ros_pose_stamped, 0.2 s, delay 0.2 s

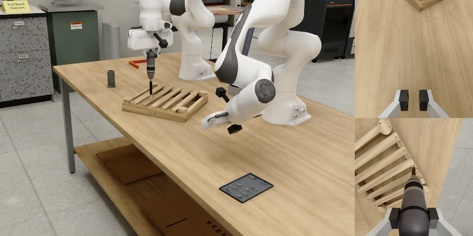R 548 71 273, 0 1 -100, 100 9 0, 35. L 499 511 123, -7 -74 -67, -100 5 5, 14. Camera 1286 1488 658, -49 -79 -38, -86 52 3
right_pose: {position: {x: 0.5476, y: 0.0708, z: 0.2727}, orientation: {x: -0.676, y: -0.737, z: -0.004, w: 0.002}}
right_gripper: {position: 0.0346}
left_pose: {position: {x: 0.4990, y: 0.5107, z: 0.1228}, orientation: {x: 0.637, y: -0.654, z: 0.265, w: 0.310}}
left_gripper: {position: 0.0136}

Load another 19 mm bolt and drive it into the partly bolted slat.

right_pose: {position: {x: 0.5634, y: 0.0393, z: 0.2591}, orientation: {x: -0.707, y: -0.707, z: -0.002, w: 0.002}}
right_gripper: {position: 0.0000}
left_pose: {position: {x: 0.5178, y: 0.6107, z: 0.1058}, orientation: {x: 0.687, y: -0.686, z: 0.155, w: 0.185}}
